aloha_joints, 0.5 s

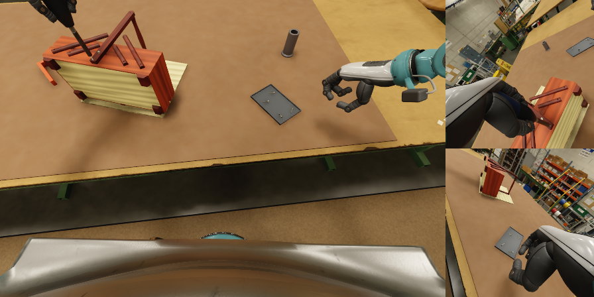R joints 40 58 -23 113 75 -73 1, 491 -271 893, -8 12 -99, 82 57 0, 5, tips 18 33 106, 18 62 108, 7 44 74. L joints 78 49 -30 86 72 -91 -10, 594 341 1056, 4 2 -100, -85 53 -2, 25, tips 17 -18 124, 24 -58 125, 6 -57 125. Torso joints 241. Base. Camera 159 1 1275, 46 1 -89, 2 -100 0
[1.362, 0.859, -0.532, 1.505, 1.260, -1.590, -0.166, 0.26, 0.017, -0.018, 0.124, 0.024, -0.058, 0.125, 0.006, -0.057, 0.125, 0.694, 1.006, -0.395, 1.965, 1.311, -1.266, 0.019, 0.05, 0.018, 0.033, 0.106, 0.018, 0.062, 0.108, 0.007, 0.044, 0.074, 0.241, 0.000, 0.000, 0.000]

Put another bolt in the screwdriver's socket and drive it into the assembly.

[1.340, 0.863, -0.530, 1.517, 1.257, -1.575, -0.165, 0.10, 0.017, -0.033, 0.121, 0.023, -0.051, 0.123, 0.005, -0.048, 0.120, 0.694, 1.006, -0.396, 1.964, 1.310, -1.266, 0.019, 0.05, 0.018, 0.033, 0.106, 0.018, 0.062, 0.107, 0.006, 0.044, 0.073, 0.241, 0.000, 0.000, 0.000]
